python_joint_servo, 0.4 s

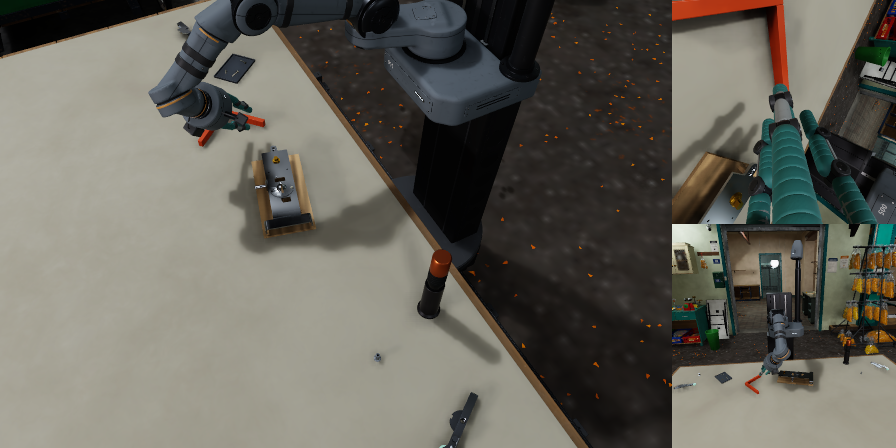R joints 20 -24 64 71 -52 99 -6, 513 -147 79, -53 -40 -75, -4 -87 49, 35. Torso joints 727. Base. Camera 743 882 1025, -25 -53 -81, -90 45 -2
arm.servo_j([0.356, -0.413, 1.116, 1.237, -0.912, 1.722, -0.099])
arm.gripper.move(0.035)
torso.move(0.727)
base.move(0.000, 0.000, 0.000)

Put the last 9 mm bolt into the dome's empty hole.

arm.servo_j([0.441, -0.374, 1.103, 1.217, -0.829, 1.660, 0.238])
